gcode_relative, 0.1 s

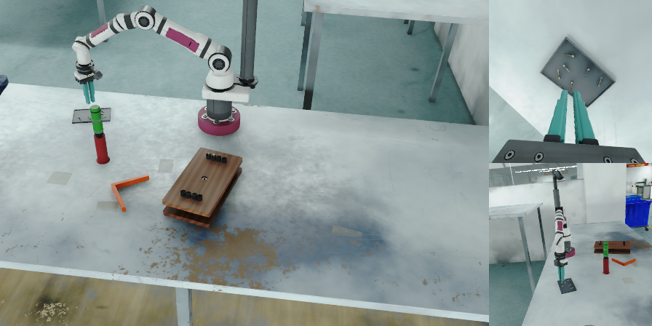R 4 -525 61, -5 -3 -100, 76 -64 -2, 10. Camera 1758 244 1191, -79 -6 -62, -11 99 4

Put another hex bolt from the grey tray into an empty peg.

G4 P0
